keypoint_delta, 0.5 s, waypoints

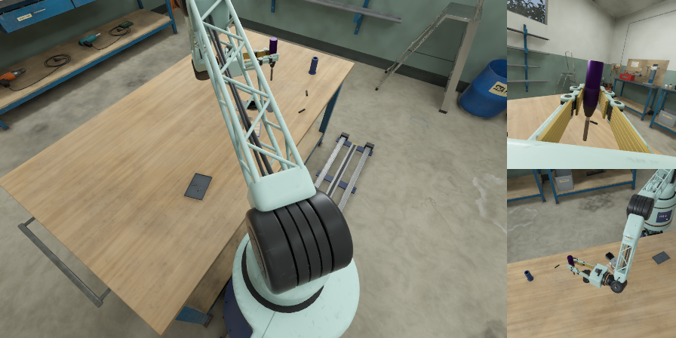R 89 588 1091, 95 -1 30, 30 0 -95, 36. Base. Camera 825, 0 82 58, 100 0 0

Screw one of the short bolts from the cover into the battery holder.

R431550467517497457498497475 B500500500
